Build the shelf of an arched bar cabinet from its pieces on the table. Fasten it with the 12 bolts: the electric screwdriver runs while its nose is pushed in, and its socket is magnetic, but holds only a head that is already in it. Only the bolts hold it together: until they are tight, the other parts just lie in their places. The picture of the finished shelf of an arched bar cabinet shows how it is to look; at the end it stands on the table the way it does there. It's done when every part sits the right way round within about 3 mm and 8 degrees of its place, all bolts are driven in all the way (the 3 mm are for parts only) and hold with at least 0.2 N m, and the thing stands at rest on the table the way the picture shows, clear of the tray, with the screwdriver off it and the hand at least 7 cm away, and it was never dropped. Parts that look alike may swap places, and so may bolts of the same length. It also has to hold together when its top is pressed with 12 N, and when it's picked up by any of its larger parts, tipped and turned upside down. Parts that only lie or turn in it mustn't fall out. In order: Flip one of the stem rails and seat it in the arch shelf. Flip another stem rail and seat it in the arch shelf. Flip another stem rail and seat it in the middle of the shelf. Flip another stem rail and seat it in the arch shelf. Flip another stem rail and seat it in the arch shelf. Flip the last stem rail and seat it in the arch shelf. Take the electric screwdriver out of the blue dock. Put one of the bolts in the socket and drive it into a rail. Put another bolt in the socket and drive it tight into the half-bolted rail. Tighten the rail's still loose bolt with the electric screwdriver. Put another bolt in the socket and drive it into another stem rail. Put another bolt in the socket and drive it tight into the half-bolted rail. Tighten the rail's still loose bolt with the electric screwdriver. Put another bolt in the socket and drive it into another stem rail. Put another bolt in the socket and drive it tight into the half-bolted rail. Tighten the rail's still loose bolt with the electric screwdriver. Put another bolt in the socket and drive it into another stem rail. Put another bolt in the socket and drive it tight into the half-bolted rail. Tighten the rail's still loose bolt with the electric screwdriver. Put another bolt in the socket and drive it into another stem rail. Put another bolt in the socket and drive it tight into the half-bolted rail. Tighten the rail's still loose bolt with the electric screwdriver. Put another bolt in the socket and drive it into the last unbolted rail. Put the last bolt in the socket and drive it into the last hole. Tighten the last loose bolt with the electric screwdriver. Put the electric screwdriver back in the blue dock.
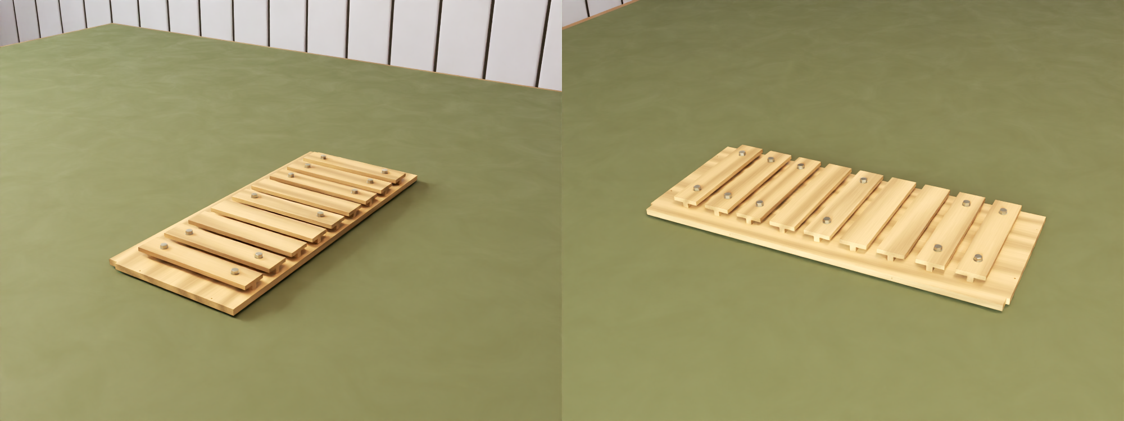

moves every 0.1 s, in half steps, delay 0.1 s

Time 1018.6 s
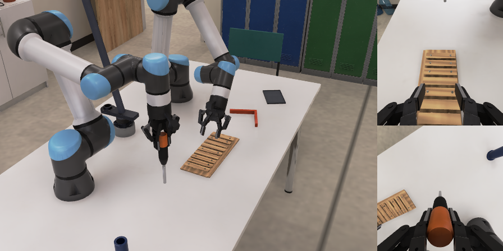C531 R476689533502600499417501444032 L520727611475581448411501545058

R462476404499528501500 L524468551524502492500
R461478403499526501500 L516480533517502493500
R462480404499524501500 L509490516511502497500
R465480404499524501500
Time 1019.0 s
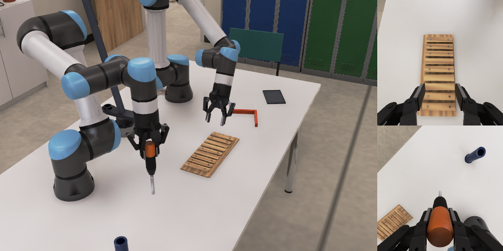C531 R467685512501600499407501462033 L526720622480590461412500547058

R467480406499522501500 L500498500
R465480407499522501500
R465482404499520501500
R465482404499518501500
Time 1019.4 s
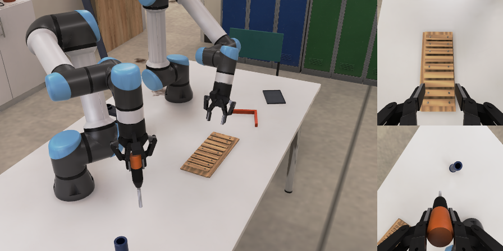C531 R459681492501600499402501479033 L526719623480591464412499547058

R467482406499516501500
R471484412500512500500
R476496428500510500500
R480514444499508501500
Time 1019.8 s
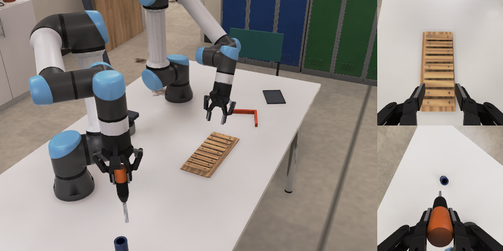C531 R452677472501600499400500490033 L526719623480591464412499547058

R487528467
R493536483500502500500
R500532494
R501524499
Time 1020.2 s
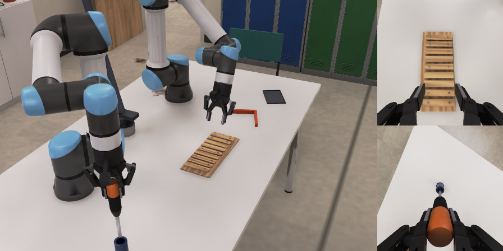C531 R448682464500600499400500494032 L526719623480591464412499547058

R501512499
hold
hold
hold
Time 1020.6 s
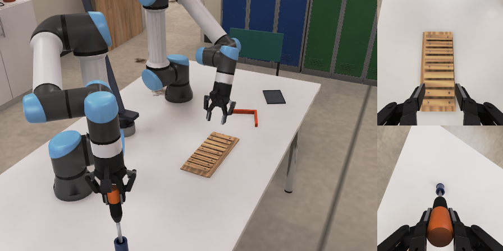C531 R448686463500600499400500494032 L526719623480591464412499547058

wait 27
R500504503
R500512503
R499522501
R499532501
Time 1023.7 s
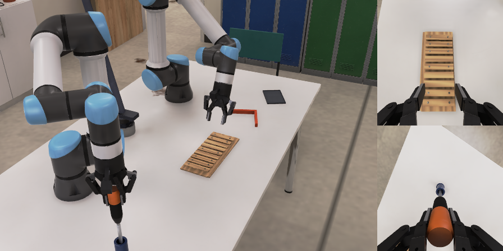C531 R449688464500600499400500494032 L526719623480591464412499547058

R500542500
R500548500
R499548501
R499544501
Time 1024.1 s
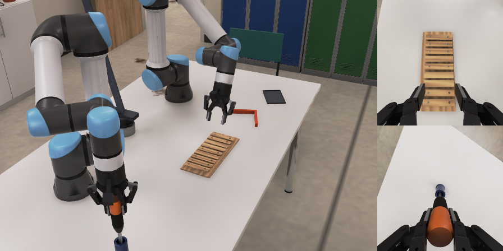C531 R448698464500600499400500494032 L526719623480591464412499547058

R500538500
R500532500
R500522500
R500514500
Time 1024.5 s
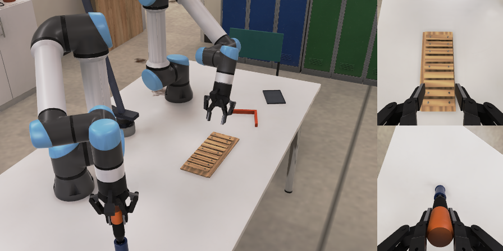C531 R448706464500600499400500494032 L526719623480591464412499547058

R499508501
R500506500
hold
R500498500
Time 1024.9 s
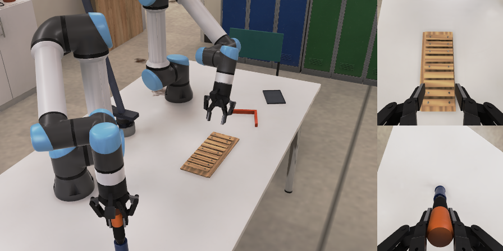C531 R448708464500600499400500494032 L526719623480591464412499547058

hold
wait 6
R500500500
R500502500
R500504500
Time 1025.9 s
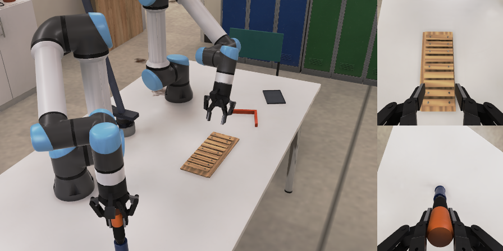C531 R448708464500600499400500494032 L526719623480591464412499547058

R501504501
hold
hold
R500502500500500500526
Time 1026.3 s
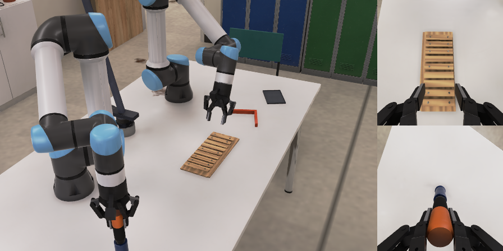C531 R448709464500600499400500494032 L526719623480591464412499547058

hold
hold
hold
hold
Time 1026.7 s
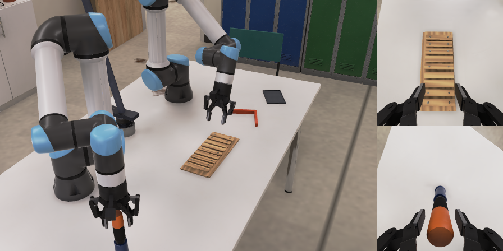C531 R448709464500600499400500494059 L526719623480591464412499547058

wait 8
R500492500
R500480503
R500460503
R499438501
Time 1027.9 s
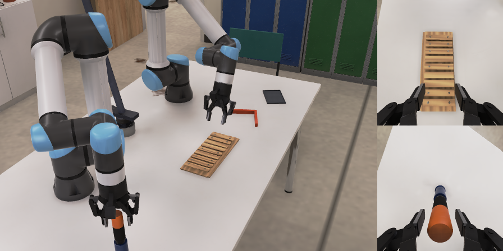C531 R448708464500600499400500494059 L526719623480591464412499547058

R499424501
R500420500
R501428499500500500500
R500448497
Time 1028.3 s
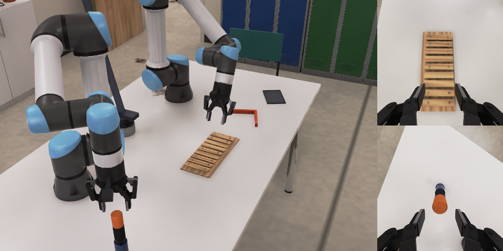C531 R448692465500600499400500494059 L526719623480591464412499547058

R499470499
hold
hold
hold
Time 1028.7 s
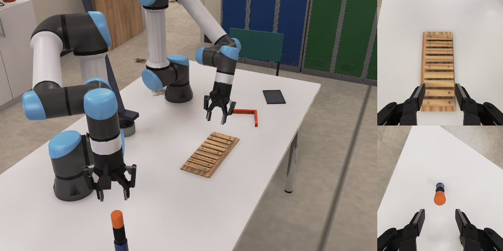C531 R448685464500600498400500494059 L526719623480591464412499547058

hold
hold
hold
hold
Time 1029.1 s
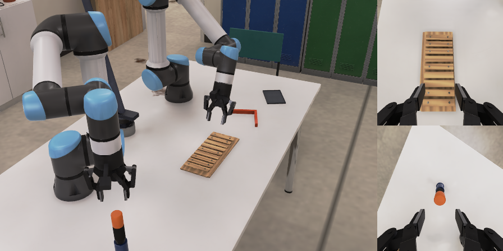C531 R448685464500600499400500494059 L526719623480591464412499547058

hold
hold
hold
hold
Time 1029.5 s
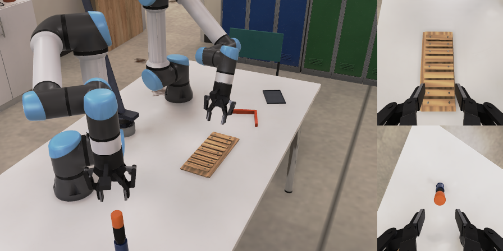C531 R448685464500600499400500494059 L526719623480591464412499547058

done
